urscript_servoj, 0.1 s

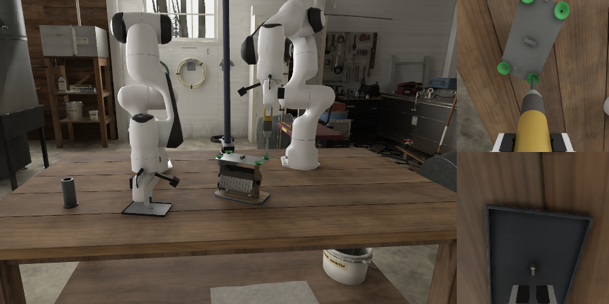R joints 8 21 -1 147 2 12 100, 495 -313 36, 0 0 -100, 99 -11 0, 7. L joints 5 -22 30 141 13 59 -76, 410 104 321, 0 0 -100, -98 21 0, 32. Camera 1491 -138 473, -96 9 -27, 9 100 1
servoj([0.1361, 0.3604, -0.0219, 2.5720, 0.0408, 0.2023, 1.7519]) # right
rq_move(234) # right
servoj([0.0791, -0.3854, 0.5208, 2.4535, 0.2242, 1.0318, -1.3256]) # left
rq_move(154) # left

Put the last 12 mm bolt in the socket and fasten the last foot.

servoj([0.1317, 0.3945, -0.0185, 2.5642, 0.0452, 0.1749, 1.7468]) # right
rq_move(229) # right
servoj([0.0793, -0.3824, 0.5251, 2.4678, 0.2234, 1.0108, -1.3239]) # left
rq_move(253) # left
